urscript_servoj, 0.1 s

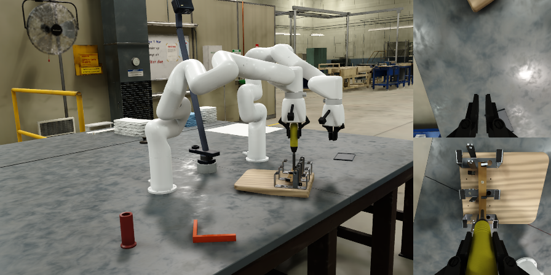R joints 7 33 56 87 -29 75 132, 440 113 227, 1 0 -100, -90 -43 -1, 33. L joints -8 -6 -1 134 0 52 -104, 471 400 173, 1 0 -100, -100 7 -1, 11. Camera 1361 -1286 538, -71 68 -19, 69 72 -4
servoj([0.1290, 0.5806, 0.9858, 1.5207, -0.5064, 1.3067, 2.2964]) # right
rq_move(161) # right
servoj([-0.1450, -0.1112, -0.0239, 2.3329, 0.0003, 0.9158, -1.8094]) # left
rq_move(223) # left

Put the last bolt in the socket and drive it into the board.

servoj([0.1307, 0.5807, 0.9805, 1.5395, -0.5155, 1.2902, 2.3048]) # right
rq_move(255) # right
rq_move(225) # left
